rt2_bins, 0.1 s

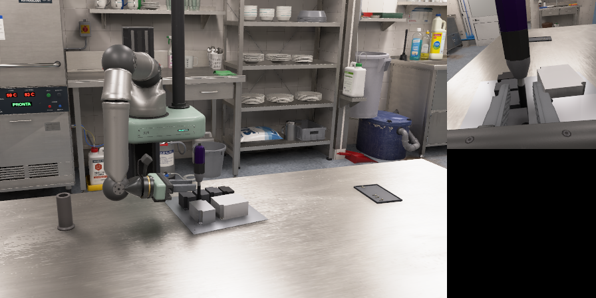R 488 49 85, -7 99 -11, 100 7 0, 28. Base. Camera 1755 -285 595, -90 31 -29, 32 95 2

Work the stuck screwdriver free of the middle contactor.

0 127 133 127 128 128 128 191 128 128 128
